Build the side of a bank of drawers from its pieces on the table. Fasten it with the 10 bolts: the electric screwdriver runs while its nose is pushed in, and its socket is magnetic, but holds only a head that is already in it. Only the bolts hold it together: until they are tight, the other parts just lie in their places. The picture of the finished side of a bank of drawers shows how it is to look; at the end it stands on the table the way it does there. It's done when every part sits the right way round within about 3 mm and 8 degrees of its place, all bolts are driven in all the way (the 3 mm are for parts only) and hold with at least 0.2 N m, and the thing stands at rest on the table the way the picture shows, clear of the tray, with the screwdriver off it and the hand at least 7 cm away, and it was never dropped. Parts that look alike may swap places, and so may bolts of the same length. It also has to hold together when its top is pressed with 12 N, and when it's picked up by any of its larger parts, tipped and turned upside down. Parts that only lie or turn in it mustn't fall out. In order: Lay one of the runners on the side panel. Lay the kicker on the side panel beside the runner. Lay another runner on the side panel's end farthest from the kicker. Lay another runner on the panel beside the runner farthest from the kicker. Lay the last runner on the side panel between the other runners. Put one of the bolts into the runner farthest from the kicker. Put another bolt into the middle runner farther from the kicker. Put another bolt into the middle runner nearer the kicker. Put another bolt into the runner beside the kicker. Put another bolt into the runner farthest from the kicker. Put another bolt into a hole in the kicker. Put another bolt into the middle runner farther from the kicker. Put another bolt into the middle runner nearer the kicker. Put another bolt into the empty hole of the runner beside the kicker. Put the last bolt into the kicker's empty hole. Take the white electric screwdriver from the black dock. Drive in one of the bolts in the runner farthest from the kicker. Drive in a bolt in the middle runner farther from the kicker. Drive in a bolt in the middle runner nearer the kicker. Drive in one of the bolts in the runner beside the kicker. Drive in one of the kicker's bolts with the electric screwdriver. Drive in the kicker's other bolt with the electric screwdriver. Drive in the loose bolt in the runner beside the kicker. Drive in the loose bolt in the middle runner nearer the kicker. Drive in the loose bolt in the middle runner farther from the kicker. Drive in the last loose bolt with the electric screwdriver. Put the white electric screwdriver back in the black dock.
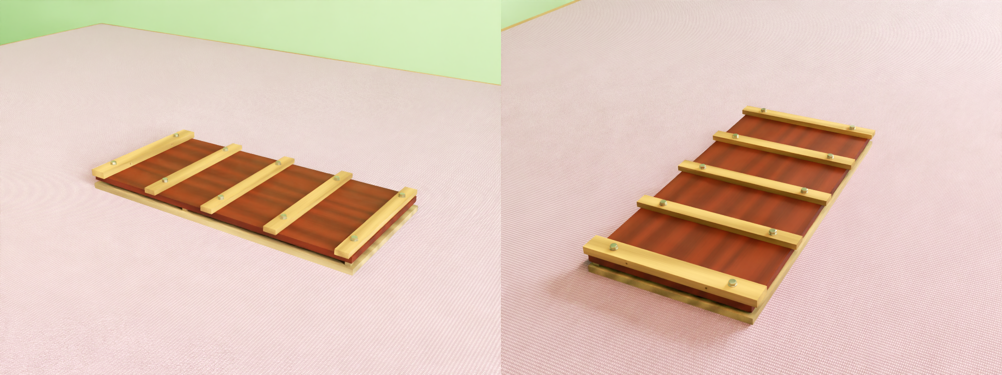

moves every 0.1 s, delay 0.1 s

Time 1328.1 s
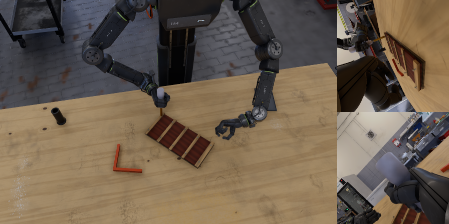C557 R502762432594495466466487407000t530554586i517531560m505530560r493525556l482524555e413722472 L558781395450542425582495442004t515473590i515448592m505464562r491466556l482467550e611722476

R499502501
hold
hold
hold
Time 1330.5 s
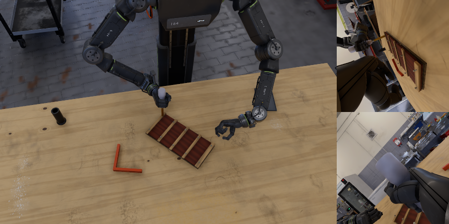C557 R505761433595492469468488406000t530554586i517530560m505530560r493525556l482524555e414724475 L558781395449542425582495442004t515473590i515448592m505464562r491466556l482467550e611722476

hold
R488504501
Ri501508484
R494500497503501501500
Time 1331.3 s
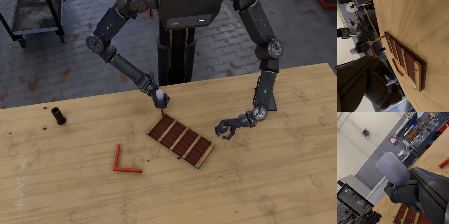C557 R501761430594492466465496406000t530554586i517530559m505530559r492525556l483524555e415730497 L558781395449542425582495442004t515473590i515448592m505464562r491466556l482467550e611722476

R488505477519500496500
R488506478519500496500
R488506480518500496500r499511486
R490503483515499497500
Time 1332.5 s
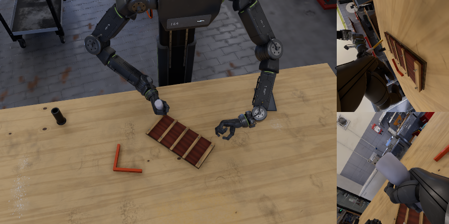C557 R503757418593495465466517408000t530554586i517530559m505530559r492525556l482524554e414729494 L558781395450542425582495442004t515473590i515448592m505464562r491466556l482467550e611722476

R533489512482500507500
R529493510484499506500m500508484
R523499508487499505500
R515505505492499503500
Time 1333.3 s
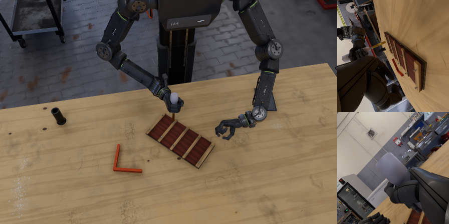C557 R517757422594495466466488407000t530554586i517530559m505530559r492525556l482524554e426738494 L558781395450542425582495442004t515473590i515448592m505464562r491466556l482467550e611722476

Ri501509487r499511487
R500500501
hold
hold
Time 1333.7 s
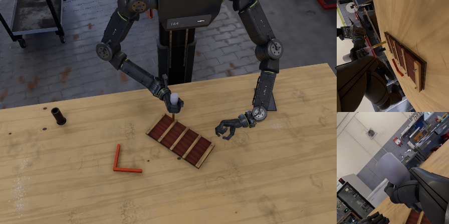C557 R517757422594495466466488407000t530554586i516530559m505530560r493526556l482524554e426738494 L558781395450542425582495442004t515473590i515448592m505464562r491466556l482467550e611722476

hold
hold
Rl499509486
hold
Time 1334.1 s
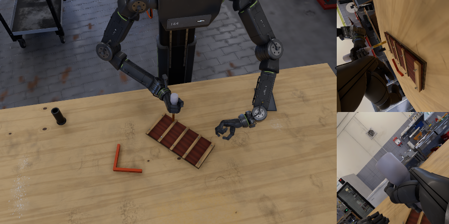C557 R517757422594495466466488407000t530554586i516530559m505530560r493526556l482524554e426738494 L558781395450542425582495442004t515473590i515448592m505464562r491466556l482467550e611722476

hold
Rm500507483
hold
hold
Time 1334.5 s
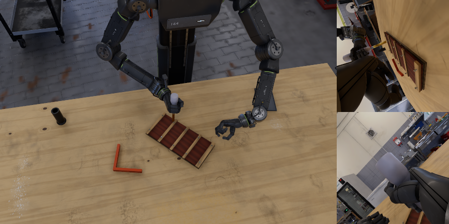C557 R517757422594495466466488407000t530554586i516530559m505530560r493526556l482525555e426738494 L558781395450542425582495442004t515473590i515448592m505464562r491466556l482467550e611722476

hold
Rl499508485
hold
hold
hold
hold
Rr499511486
hold
hold
hold
hold
hold
Rr498511486
hold
Rl500509484
Rm501507483
hold
Rr499511486
hold
hold
Rm500507483
hold
hold
hold
hold
hold
hold
hold
hold
Rt498509494
hold
Ri502509487m500507483
Rl499509485
hold
hold
Rr499511485
hold
hold
Ri501509487
Rt499509494
hold
hold
hold
Rr499511486
hold
hold
hold
hold
hold
hold
hold
hold
hold
hold
hold
Rm500507482
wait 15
Rr498511486
hold
Rm500507483
hold
hold
Rt498509494
Rr499511486
hold
hold
hold
Rl500509484
hold
hold
R501500500
R502501500
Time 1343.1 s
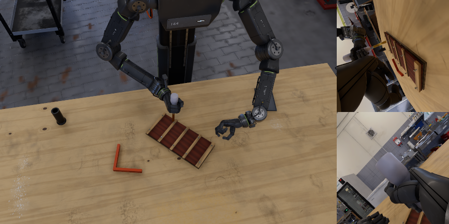C557 R517757422594495466466488407000t529554586i517530559m505530559r492525556l482524554e426738494 L558781395450542425582495442004t515473590i515448592m505464562r491466556l482467550e611722476

R503502499
R502502499i501509486
R501502499
Rl499509485
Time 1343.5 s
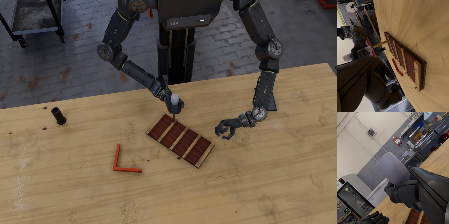C557 R518758421594495466466488407000t529554586i517530559m505530559r492525556l482524554e427738493 L558781395450542425582495442004t515473590i515448592m505464562r491466556l482467550e611722476

R500501501
hold
Rt499509494
R500499501
hold
Rr499511487
hold
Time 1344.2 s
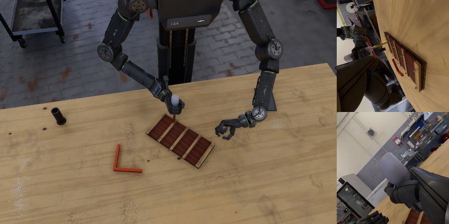C557 R518759421594495466466488407000t530554586i516530559m504530559r492526556l482524554e427739493 L558781395450542425582495442004t515473590i515448592m505464562r491466556l482467550e611722476

hold
hold
hold
hold
hold
hold
Rr499511486
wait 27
Rm501507483
hold
hold
hold
hold
Rm500507483
hold
hold
B499499501
hold
hold
hold
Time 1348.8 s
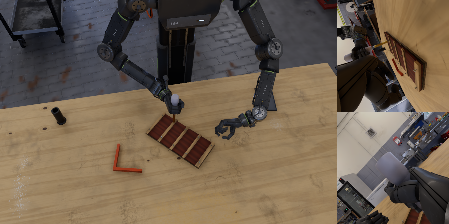C557 R518759421594495466466488407000t530554586i516530559m505530559r493526556l482524554e427739493 L558781396450542425582495443004t515473590i515448592m505464562r491466556l482467550e611722476

Ri502508487
hold
Rl500509485
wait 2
Rm500507483
hold
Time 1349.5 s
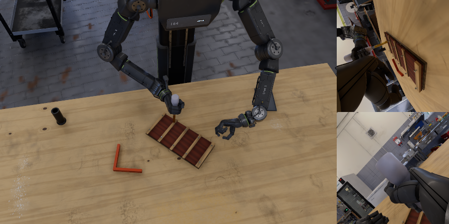C557 R518759421594495466466488407000t530554586i517530559m505530559r492525556l482524554e427739493 L558781396450542425582495443004t515473590i515448592m505464562r491466556l482467550e611722476

R500499501
Rr498511485l499509485
hold
Ri501509487
hold
hold
hold
Rr499511486
hold
hold
hold
hold
hold
Ri501509486
hold
Rm499507483
hold
hold
hold
Rm500507483
hold
hold
hold
hold
Rm501507483
hold
hold
hold
hold
hold
hold
hold
Rm500507483
hold
hold
hold
hold
hold
hold
hold
Rr499511487
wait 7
R500500500
Rr499511486
hold
R500499501
Rm499507483
hold
hold
hold
Rm500507483
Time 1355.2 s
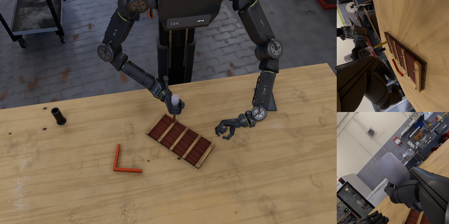C557 R518759421594495466466488407000t529554586i517530559m505530559r493526556l482525554e427739493 L558781396450542425582495443004t515473590i515448592m505464562r491466556l482467550e611722476

hold
Rt498509494
hold
hold
hold
Rm501507483
hold
hold
hold
hold
hold
Rl499509486
hold
Rr498511486
Rm500507483
hold
hold
hold
Rr499511486
hold
Rl499509485
hold
hold
Rt499509494
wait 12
Rm499507483l500509484
hold
hold
Rr499511486
Rm500507483 B499499501
hold
hold
hold
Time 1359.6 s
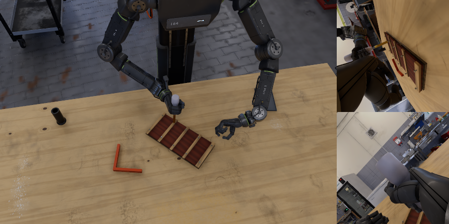C557 R518759421594495466466488407000t530554586i517530559m504530559r492526556l482524554e427739493 L558781396450542425582495443004t515473590i515448592m505464562r491466556l482467550e611722477

hold
Rm501507483
hold
Rl499509485
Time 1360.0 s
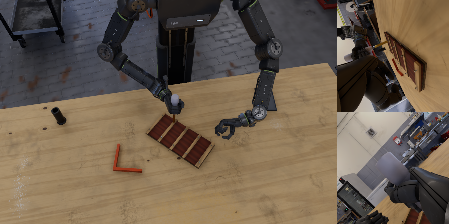C557 R518759421594495466466488407000t530554586i517530559m505530559r493526556l482524554e427739493 L558781396450542425582495443004t515473590i515448592m505464562r491466556l482467550e611722477

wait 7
Rm500507483
hold
hold
hold
hold
hold
Rr499511485
hold
hold
hold
hold
Rr499511486
hold
Ri502509487
hold
hold
hold
hold
Rm499507483
Ri501509487
hold
hold
hold
Rm500507483
hold
Rr498511486
hold
hold
Rm501507483
hold
hold
hold
Rl500509485
Rr499511486
hold
hold
hold
Rt498509494m500507483
Ri501509486
hold
Rl499509485
Rr499511487
hold
R500500501
R500502501
R500503501
R500503501
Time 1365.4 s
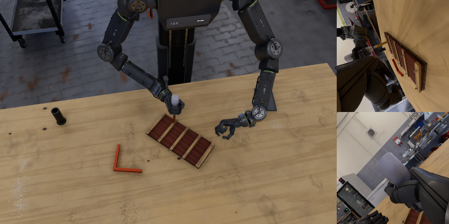C557 R518760421594495466466488407000t530554586i517530559m505530559r493526556l482524554e427739493 L558781396450542425582495443004t515473590i515448592m505464562r491466556l482467550e611722477

R499504501
R499503501
hold
R500501501
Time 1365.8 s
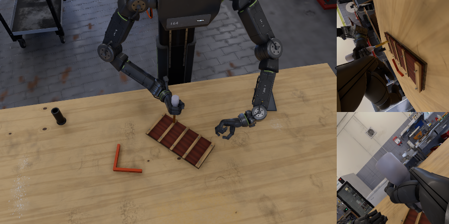C557 R518760421594496466466488407000t530554586i517530559m505530559r493526556l482524554e427739492 L558781396450542425582495443004t515473590i515448592m505464562r491466556l482467550e611722477

R500502501r499511486
Rm499507483
R499502502
R499502502
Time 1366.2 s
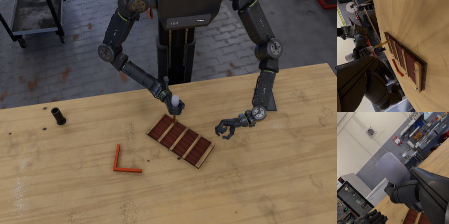C557 R518761421594496466466488407000t530554586i517530559m504530559r493526556l482524554e428739493 L558781396450542425582495443004t515473590i515448592m505464562r491466556l482467550e611722477

hold
hold
R499502502m500507483
hold
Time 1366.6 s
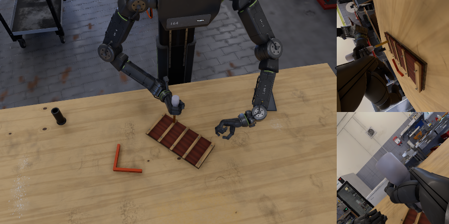C557 R518761421594496466466488407000t530554586i517530559m504530559r493526556l482524554e428739493 L558781396450542425582495443004t515473590i515448592m505464562r491466556l482467550e611722477

hold
R500502501r498511486
hold
R499502501
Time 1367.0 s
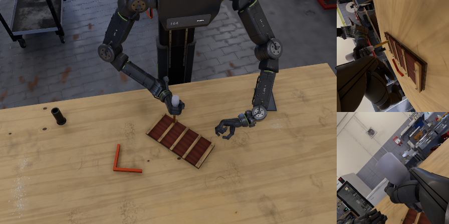C557 R518761421594496466466488407000t530554586i517530559m504530559r492525556l482524554e428739492 L558781396450542425582495443004t515473590i515448592m505464562r491466556l482467550e611722477

R499502501
hold
hold
R499502502m501507483
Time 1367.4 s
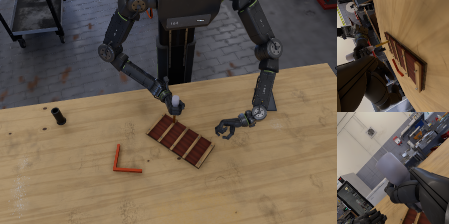C557 R518761421594496466466488407000t530554586i517530559m504530559r492525556l482524554e428739492 L558781396450542425582495443004t515473590i515448592m505464562r491466556l482467550e611722477

hold
Rr499511486
R499502501
hold
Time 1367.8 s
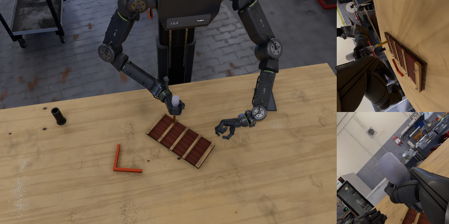C557 R518761422594496466466487407000t530554586i517530559m505530559r492525556l482524554e428739492 L558781396450542425582495443004t515473590i515448592m505464562r491466556l482467550e611722477

R499502501
Rm500507483
R499502501
hold
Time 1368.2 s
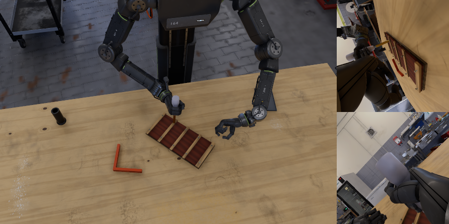C557 R518762421594496466466488407000t530554586i517530559m505530559r493525556l482524554e428739492 L558781396450542425582495443004t515473590i515448592m505464562r491466556l482467550e611722477

R499503501
hold
R499502502t499509494
hold
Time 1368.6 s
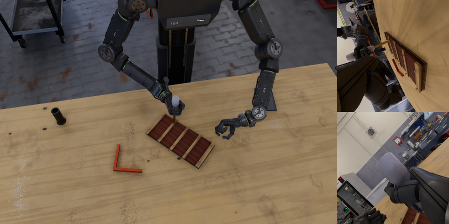C557 R518762421594496466466488407000t530554586i517530559m505530559r493525556l482524554e428739492 L558781396450542425582495443004t515473590i515448592m505464562r491466556l482467550e611722477

Rm499507483
R499502501
R499503501
hold
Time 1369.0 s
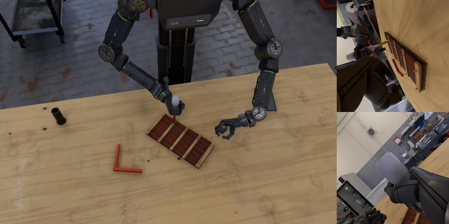C557 R518762422594496466466487407000t530554586i517530559m504530559r493525556l482524554e428739492 L558781396450542425582495443004t515473590i515448592m505464562r491466556l482467550e611722477

hold
hold
hold
Rm500507483
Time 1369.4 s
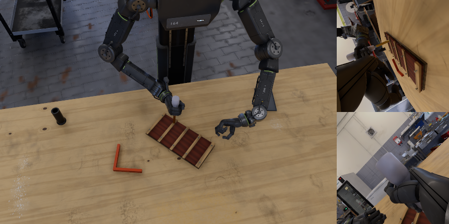C557 R518762422594496466466487407000t530554586i517530559m504530559r493525556l482524554e428739492 L558781396450542425582495443004t515473590i515448592m505464562r491466556l482467550e611722477

R499502501
hold
R499503501
Ri501509487
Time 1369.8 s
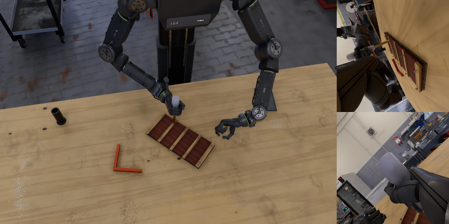C557 R518762421594496466466488407000t530554586i517530559m504530559r493525556l482524554e428739492 L558781396450542425582495443004t515473590i515448592m505464562r491466556l482467550e611722477

hold
hold
hold
hold
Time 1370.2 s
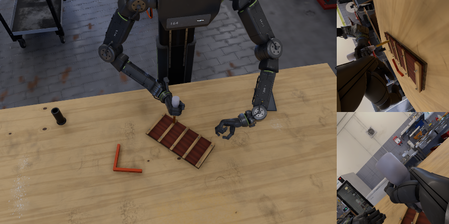C557 R518763421594496466466488407000t530554586i517530559m504530559r493525556l482524554e428739492 L558781396450542425582495443004t515473590i515448592m505464562r491466556l482467550e611722477

Rm501508483
hold
hold
hold
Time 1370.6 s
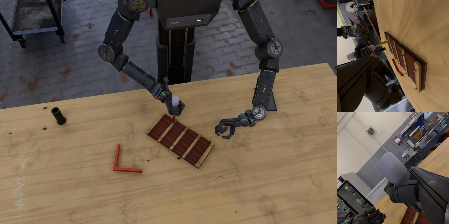C557 R518763421594496467466488407000t530554586i517530559m505530559r493525556l482524554e428739492 L558781396450542425582495443004t515473590i515448592m505464562r491466556l482467550e611722477

hold
Rm500507483
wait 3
Re524513540
Rm499507483
